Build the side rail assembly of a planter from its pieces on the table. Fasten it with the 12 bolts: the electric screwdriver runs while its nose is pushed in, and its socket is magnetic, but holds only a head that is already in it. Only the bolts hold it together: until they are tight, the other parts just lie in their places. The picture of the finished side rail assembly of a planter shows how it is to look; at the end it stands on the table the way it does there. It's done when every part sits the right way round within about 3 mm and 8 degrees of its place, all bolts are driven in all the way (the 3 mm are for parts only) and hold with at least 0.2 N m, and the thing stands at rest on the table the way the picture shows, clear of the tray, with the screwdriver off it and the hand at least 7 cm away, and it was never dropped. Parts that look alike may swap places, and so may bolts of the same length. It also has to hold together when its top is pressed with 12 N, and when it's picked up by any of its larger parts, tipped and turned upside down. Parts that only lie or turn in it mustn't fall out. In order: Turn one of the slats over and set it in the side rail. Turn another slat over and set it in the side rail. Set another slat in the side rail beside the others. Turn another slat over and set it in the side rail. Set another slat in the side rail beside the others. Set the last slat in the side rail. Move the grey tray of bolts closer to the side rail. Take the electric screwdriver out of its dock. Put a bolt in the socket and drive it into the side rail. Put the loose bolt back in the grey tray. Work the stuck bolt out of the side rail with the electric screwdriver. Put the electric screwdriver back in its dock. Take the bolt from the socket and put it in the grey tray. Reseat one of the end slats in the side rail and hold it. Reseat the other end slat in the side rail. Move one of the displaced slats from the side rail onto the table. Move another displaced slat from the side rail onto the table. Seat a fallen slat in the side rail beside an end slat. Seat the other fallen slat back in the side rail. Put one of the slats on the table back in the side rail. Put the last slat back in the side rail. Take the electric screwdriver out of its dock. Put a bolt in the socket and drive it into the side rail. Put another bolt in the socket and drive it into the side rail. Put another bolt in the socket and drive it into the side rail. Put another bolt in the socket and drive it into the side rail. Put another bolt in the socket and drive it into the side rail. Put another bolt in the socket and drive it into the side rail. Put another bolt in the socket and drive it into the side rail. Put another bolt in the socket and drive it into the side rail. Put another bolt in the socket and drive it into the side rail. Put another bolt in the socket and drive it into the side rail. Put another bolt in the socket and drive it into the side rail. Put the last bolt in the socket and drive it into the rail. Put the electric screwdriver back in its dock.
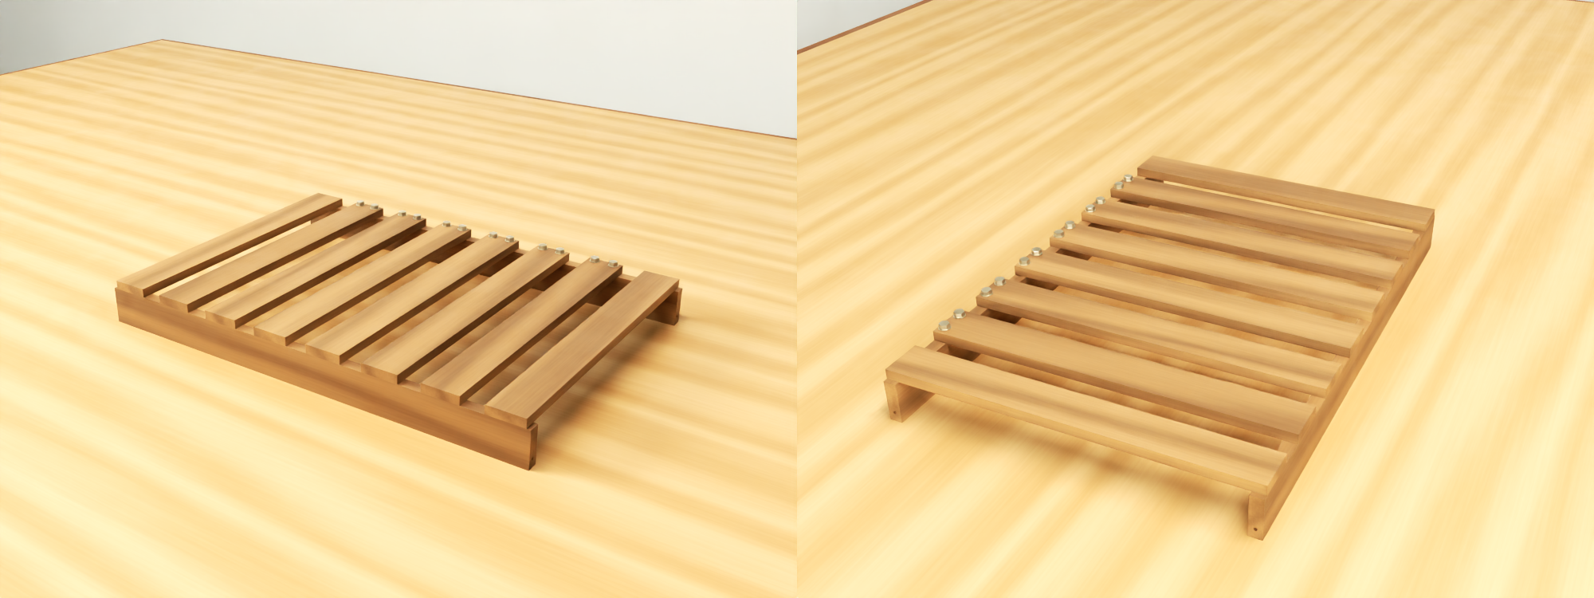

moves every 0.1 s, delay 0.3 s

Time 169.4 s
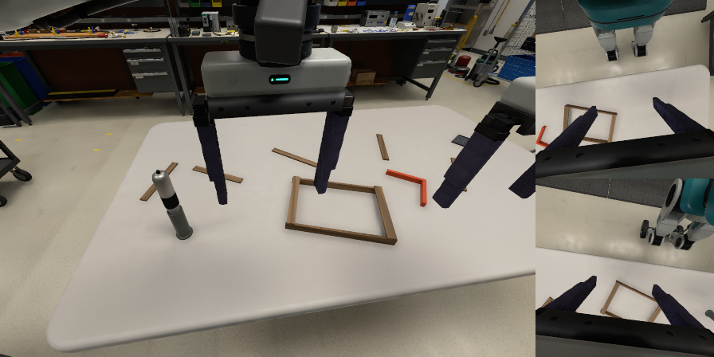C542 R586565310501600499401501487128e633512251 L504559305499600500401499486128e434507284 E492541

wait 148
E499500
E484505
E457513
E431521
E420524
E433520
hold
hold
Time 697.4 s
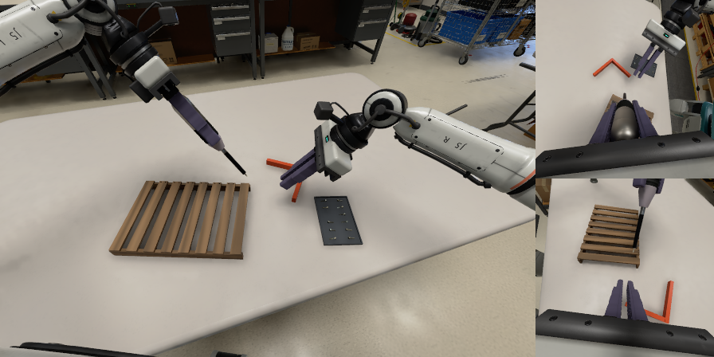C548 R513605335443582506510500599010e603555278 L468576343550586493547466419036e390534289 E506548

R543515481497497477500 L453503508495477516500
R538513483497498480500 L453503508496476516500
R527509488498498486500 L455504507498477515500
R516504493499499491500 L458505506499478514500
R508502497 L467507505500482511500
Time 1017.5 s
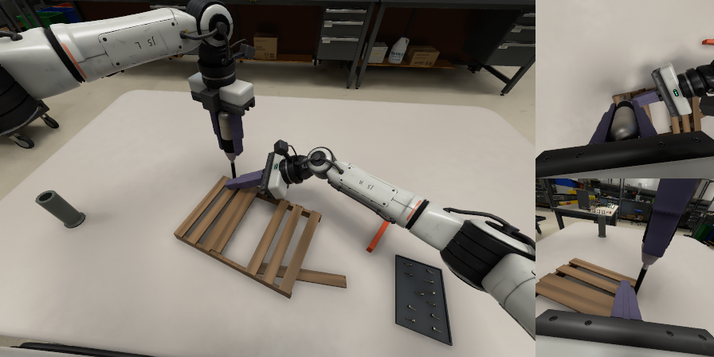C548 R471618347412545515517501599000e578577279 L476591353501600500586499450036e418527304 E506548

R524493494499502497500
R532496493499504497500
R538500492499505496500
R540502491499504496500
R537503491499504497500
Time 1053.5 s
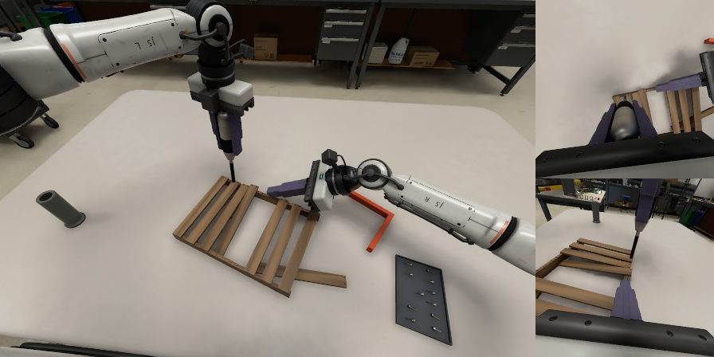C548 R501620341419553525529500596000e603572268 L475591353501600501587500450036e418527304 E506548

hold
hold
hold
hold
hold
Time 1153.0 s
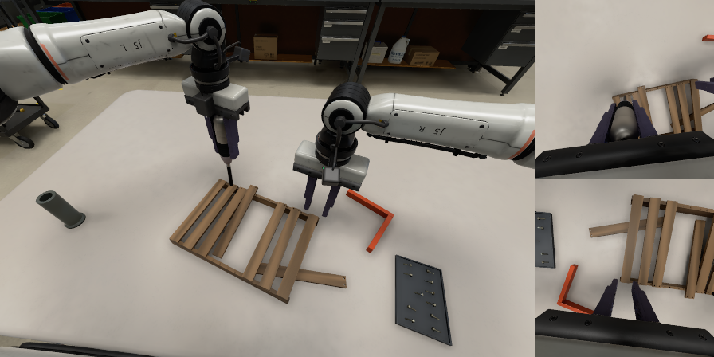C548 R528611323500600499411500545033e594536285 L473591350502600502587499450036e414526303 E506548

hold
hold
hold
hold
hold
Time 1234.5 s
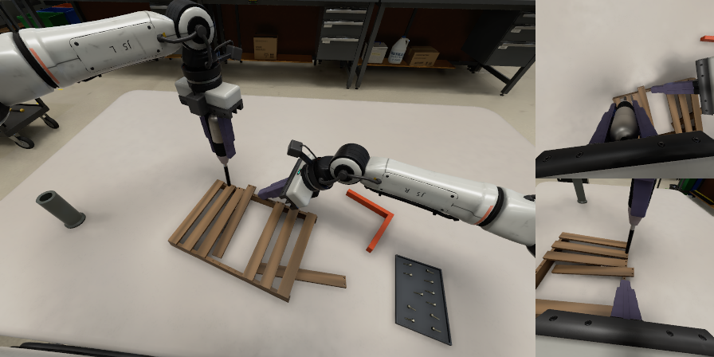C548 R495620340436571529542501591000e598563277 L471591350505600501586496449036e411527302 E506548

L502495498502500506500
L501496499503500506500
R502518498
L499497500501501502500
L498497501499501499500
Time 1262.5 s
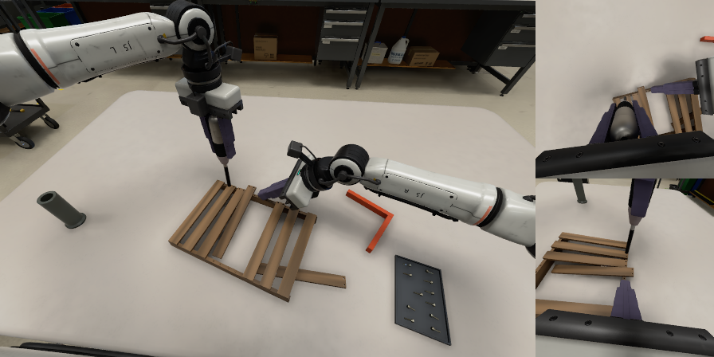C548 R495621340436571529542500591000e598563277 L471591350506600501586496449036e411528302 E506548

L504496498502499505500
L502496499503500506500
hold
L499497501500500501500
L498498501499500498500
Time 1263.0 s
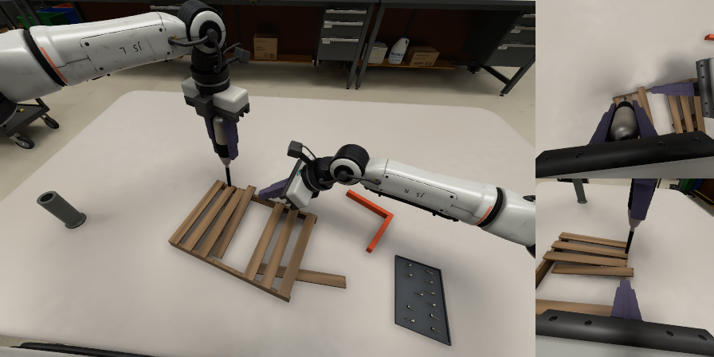C548 R495621340436572529542501591000e598563277 L473591350501600504586501450036e413526303 E506548

L499498501499500498500
L500497500500500499500
hold
hold
hold
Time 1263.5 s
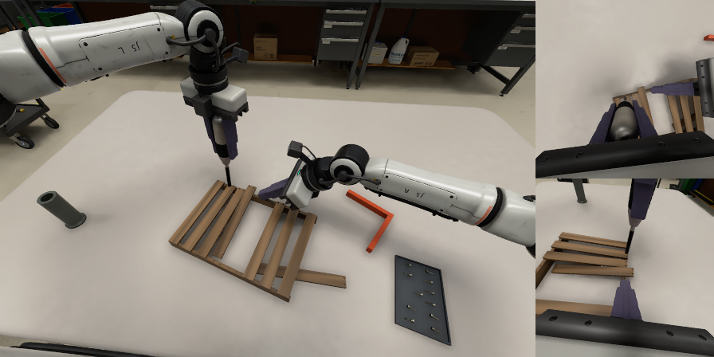C548 R496621340436572529542500591000e598563277 L473591350502600503586500450036e413527303 E506548

hold
hold
hold
hold
hold
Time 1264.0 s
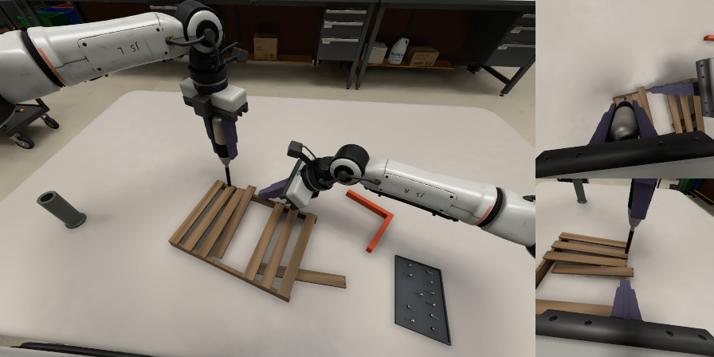C548 R495621340436572529542500591000e598563277 L473591350502600503587500450036e413527302 E506548

hold
hold
hold
hold
hold
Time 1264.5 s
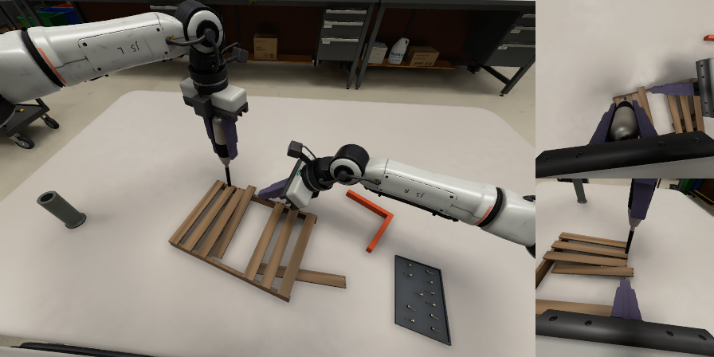C548 R495621340436572529542500591000e598563277 L473591350502600503586500450036e413527302 E506548

hold
hold
L501497500501500501500
L501497500501500503500
L500497500500500499500
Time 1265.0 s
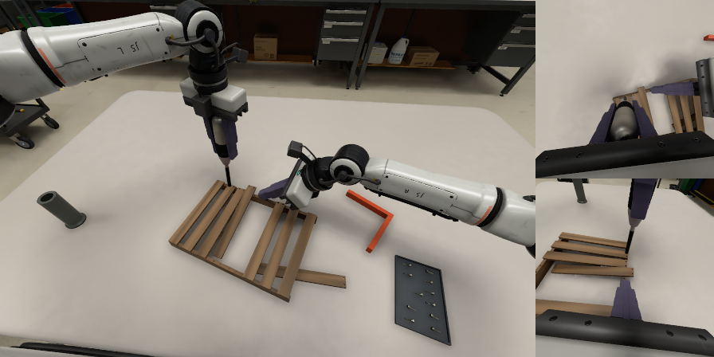C548 R495621340436572529542500591000e598563277 L473591350502600503586500450036e413527302 E506548

L498497501498500494500
L499497501496500492500
L500497500495500491500
L501496499496500491500
hold
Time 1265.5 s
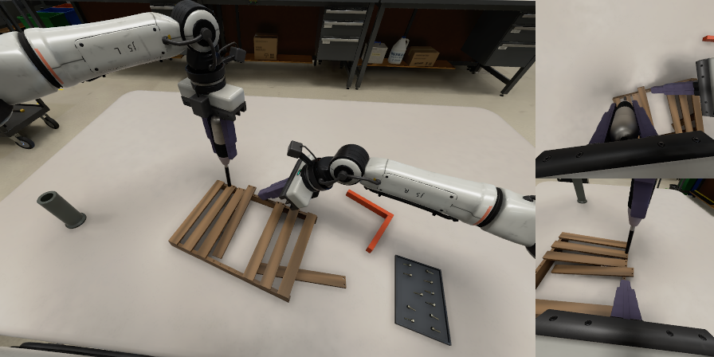C548 R495621340436572529542500591000e598563277 L472591350504600502587498450036e412527302 E506548

L503496498498500495500
L504496498500500499500
L504496498501500502500
L504496498502500505500
L503496499502500506500
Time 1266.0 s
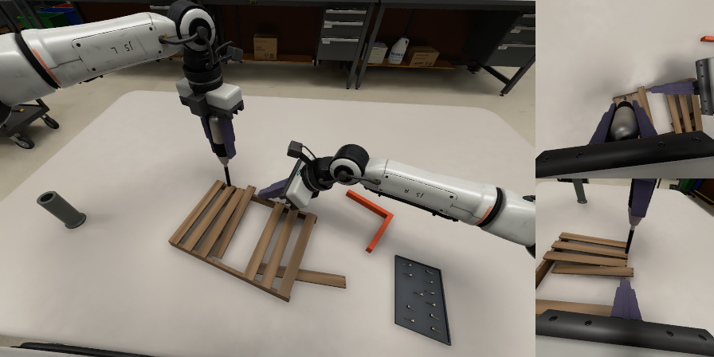C548 R495621340436571529542500591000e598563277 L471591350505600502586496450036e411528302 E506548

L501496500502500506500
L500497500502500503500
L499497500501500501500
L499497501499500497500
L499497501497501494500
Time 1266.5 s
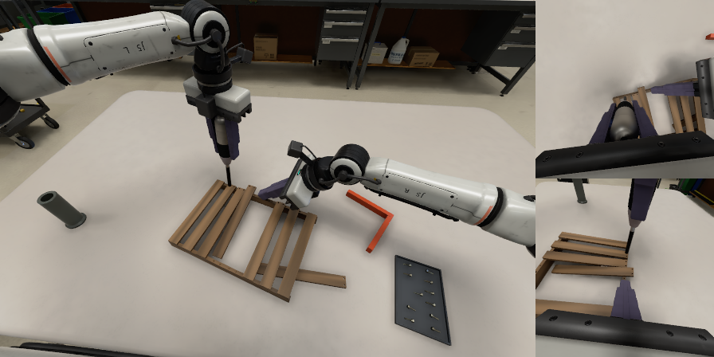C548 R496620340436572529542500591000e598563277 L473591350499600504586503450036e414526303 E506548

L499496501496501491500
L500496500496500490500
L501496500496499491500
L503496499
L504496499498500495500
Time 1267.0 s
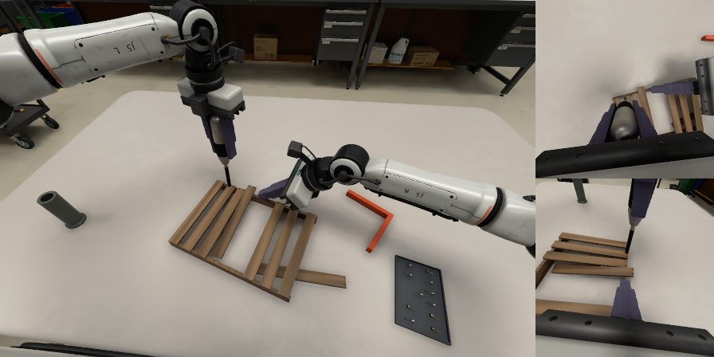C548 R495621340436572529542500591000e598563277 L472591350505600502586497449036e411528302 E506548

L505496498500500499500
L505496498501500502500e504493500
L505496499502500504500
L503496499503500505500
L502497500503500505500
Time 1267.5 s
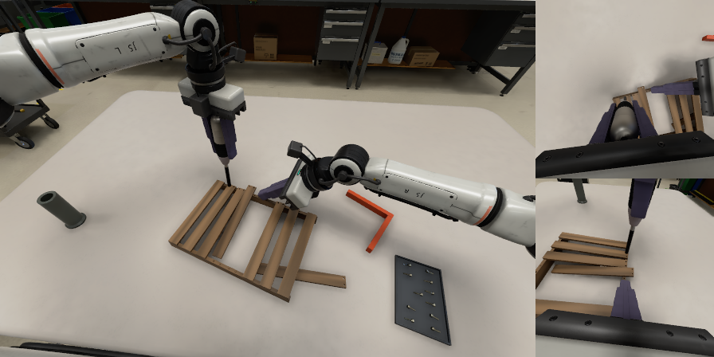C548 R495621340436572529542500591000e598563277 L472591350503600503586499450036e412527302 E506548

L500497500502500503500
L499498501501500501500
L498497501499500497500
L498496501498501494500
L498496501496501491500
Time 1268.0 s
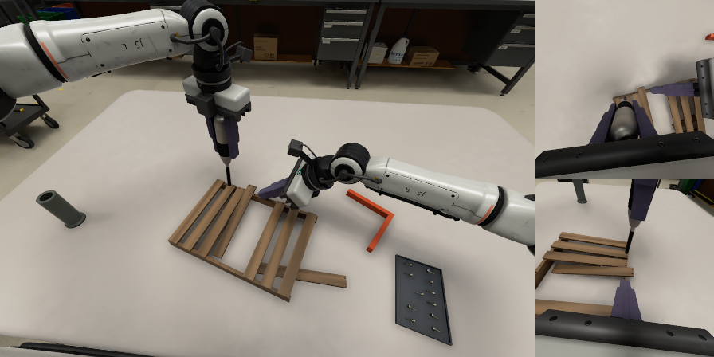C548 R496620340436572529542501591000e598563277 L473591350500600504587502450036e414525303 E506548

L499496501495500490500
hold
hold
L503496498498500495500
L504496497500500499500
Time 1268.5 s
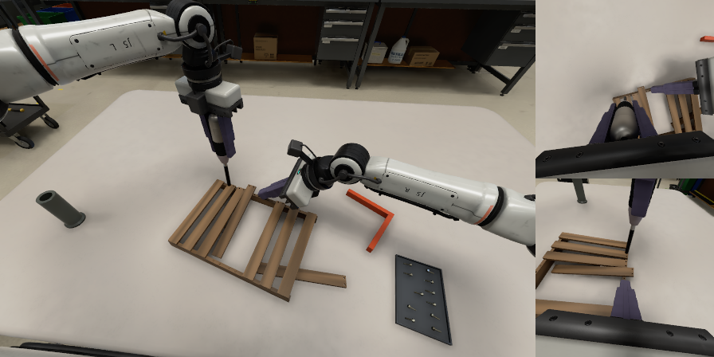C548 R495620340436571529542501591000e598563277 L471591351505600501586496449036e411526302 E506548

L504496498501500502500
L504496499502499505500
L502496499502500505500
L501496499503500505500
L499497500502500504500
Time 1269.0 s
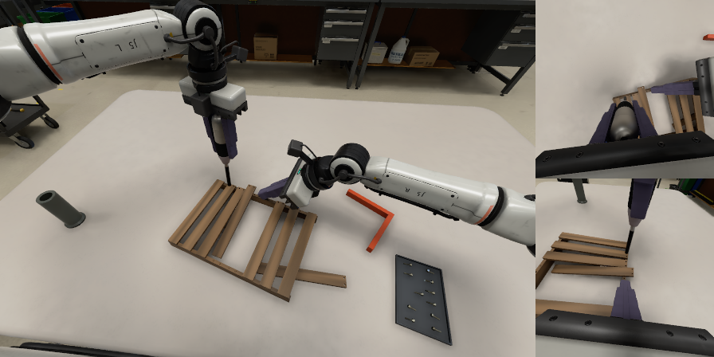C548 R495620340436572529542501591000e598563277 L473591350502600503586500449036e412526302 E506548

L498497501500500501500
L498497501499500497500
L498496501498501494500
L499496501496501492500
L499496501495500490500
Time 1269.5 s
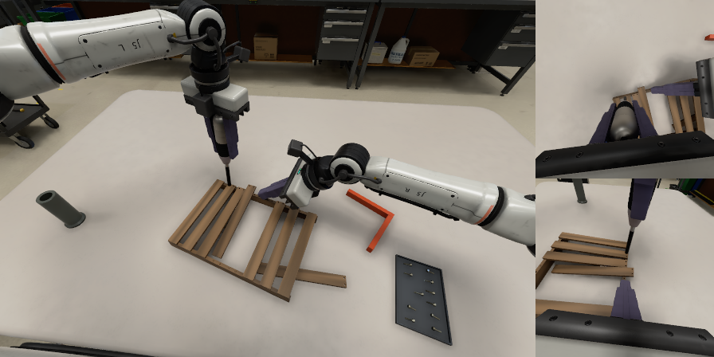C548 R495620340436572529542501591000e598563277 L473591350501600503587501450036e413525303 E506548

hold
hold
L503496498498500495500
L504496498500500499500
L504496498501500502500
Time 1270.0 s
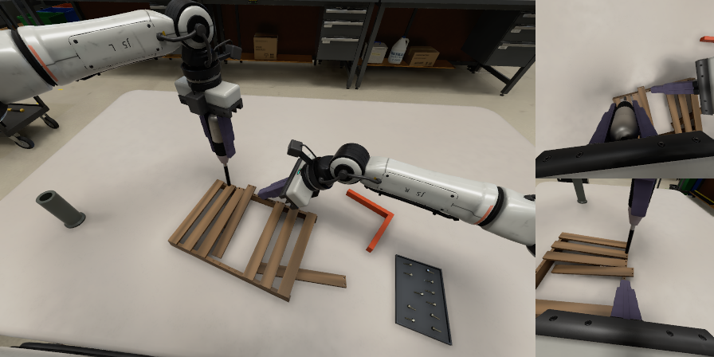C548 R495620340436571529542501591000e598563277 L471591351506600501586496449036e411527302 E506548

L504496499502499505500
L503496499503499506500
L501497500503500505500
L500497501502501503500
L499498501500501501500
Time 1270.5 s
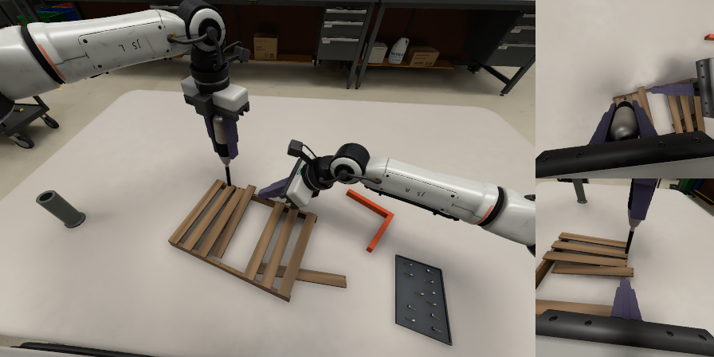C548 R495620340436572529542501591000e598563277 L473591350500600504587502450036e413526303 E506548

L498497501499500498500
L497497501498500494500
L498497501496500491500
L499497501496500490500
L501496500496500491500
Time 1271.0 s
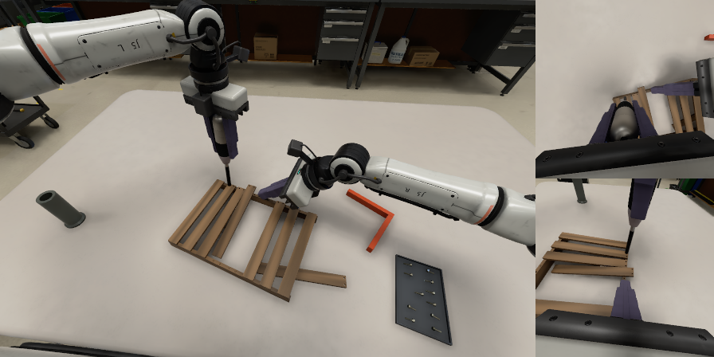C548 R495620340436572529542501591000e598563277 L472591350502600503587500450036e413526302 E506548

hold
L504497499498500496500
L504497498500500499500
L504497498501500502500
L504497499502500505500
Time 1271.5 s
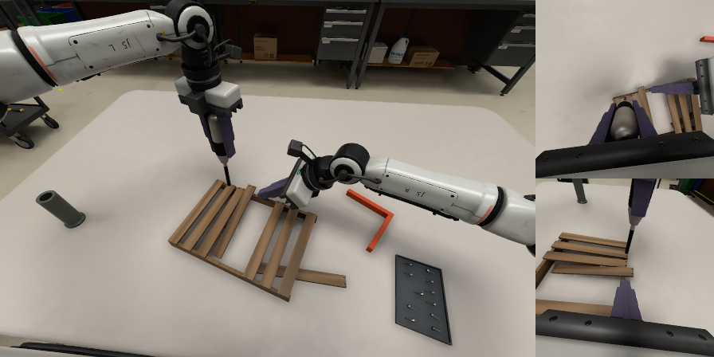C548 R495620340436571529542500591000e598563277 L471591350505600501586496450036e411527302 E506548

L502497499503500505500
L501497500503500505500
L499497501501500502500
L498497501499500498500
L498497501499500498500
